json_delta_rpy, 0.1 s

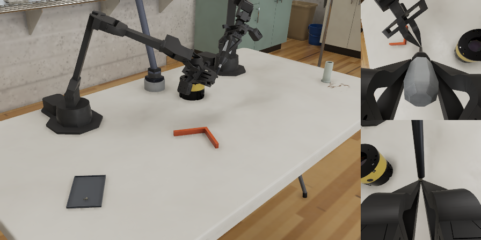R 362 -23 128, -3 66 -75, 100 4 0, 2. L 358 80 248, 3 -58 -81, -84 43 -34, 33. Camera 1310 -1138 703, -63 63 -45, 70 71 2

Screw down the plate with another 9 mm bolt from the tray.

{"right": {"position": {"x": 0.1, "y": 0.0, "z": 0.3}, "rotation": {"roll": 0.2, "pitch": -0.2, "yaw": 0.2}, "grip": 0.00}, "left": {"grip": 0.43}}
